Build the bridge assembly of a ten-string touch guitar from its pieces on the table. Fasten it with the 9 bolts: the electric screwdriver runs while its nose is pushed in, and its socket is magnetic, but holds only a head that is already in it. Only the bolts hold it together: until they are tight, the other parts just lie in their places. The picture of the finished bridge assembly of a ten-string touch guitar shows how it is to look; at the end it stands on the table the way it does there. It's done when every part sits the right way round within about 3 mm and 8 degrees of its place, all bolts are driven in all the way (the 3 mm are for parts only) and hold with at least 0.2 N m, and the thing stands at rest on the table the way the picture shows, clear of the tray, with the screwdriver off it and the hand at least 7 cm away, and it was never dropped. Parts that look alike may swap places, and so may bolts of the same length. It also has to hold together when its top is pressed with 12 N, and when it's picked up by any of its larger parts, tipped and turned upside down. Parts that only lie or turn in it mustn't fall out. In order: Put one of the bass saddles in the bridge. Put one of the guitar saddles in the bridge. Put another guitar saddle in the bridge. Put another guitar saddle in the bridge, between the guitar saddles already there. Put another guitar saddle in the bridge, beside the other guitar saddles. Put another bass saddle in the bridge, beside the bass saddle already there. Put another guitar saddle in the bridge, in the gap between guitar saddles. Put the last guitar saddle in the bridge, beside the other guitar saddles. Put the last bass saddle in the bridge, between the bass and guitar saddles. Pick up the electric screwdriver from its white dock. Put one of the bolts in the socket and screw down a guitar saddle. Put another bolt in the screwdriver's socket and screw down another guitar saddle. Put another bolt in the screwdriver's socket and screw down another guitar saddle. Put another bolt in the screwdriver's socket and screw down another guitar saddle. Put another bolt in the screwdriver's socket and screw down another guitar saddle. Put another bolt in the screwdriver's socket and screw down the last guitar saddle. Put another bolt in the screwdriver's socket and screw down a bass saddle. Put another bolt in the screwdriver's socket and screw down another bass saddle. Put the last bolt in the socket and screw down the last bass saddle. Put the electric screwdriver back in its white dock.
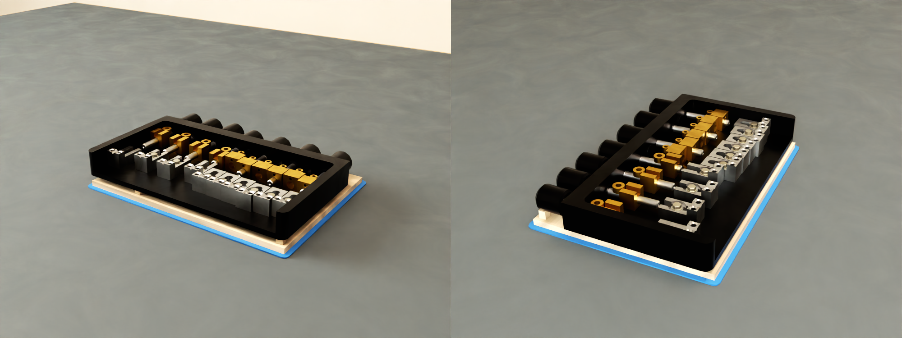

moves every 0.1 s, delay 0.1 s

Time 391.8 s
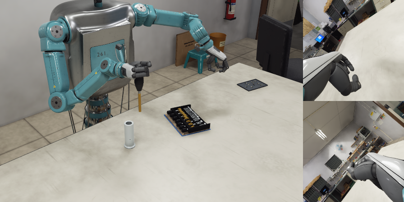C528 R510616543599490494493493400000t537565601i520535573m505533572e409670576 L590660634500600500401500516007t518469606i518438607m506457574e560616710

Ri501508479m501510482 B509560500
B510564500
B510566501
B510567501
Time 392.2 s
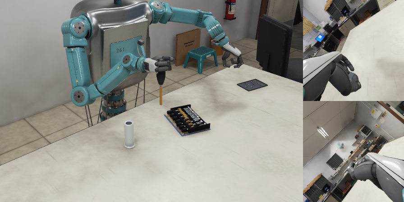C528 R533616558599490494493493400000t537565601i519535573m505533572e431670591 L612660648500600500401500515007t518469606i518438607m506457574e582616725

B509567500
B509565500
Rm502510482 B509563500
R500500500 B509559501
